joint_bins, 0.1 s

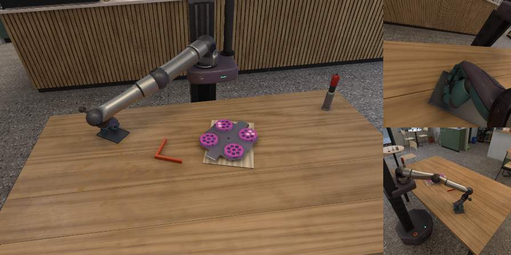R joints 48 98 -67 13 -143 -103 -21, 317 -564 -1, -19 -28 -94, -84 54 1, 6, tips 17 32 106, 18 62 108, 6 43 74, -10 40 66, -21 40 60. Torso joints 663. Base. Camera 1455 -187 877, -78 5 -62, 10 99 -4

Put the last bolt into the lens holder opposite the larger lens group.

128 128 128 128 128 128 128 0 128 128 128 128 128 128 128 128 128 128 128 128 128 128 128 128 128 128 128
